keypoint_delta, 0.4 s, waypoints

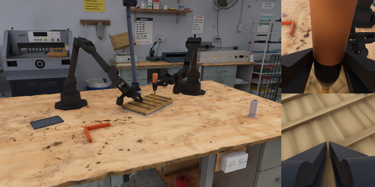R 6 427 1254, 66 67 35, 46 0 -89, 3. L 89 302 1193, -92 31 -22, -23 0 97, 30. Camera 1230, 0 29 96, 100 -1 0

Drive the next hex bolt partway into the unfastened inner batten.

R500500500 L500500500502500490498500510
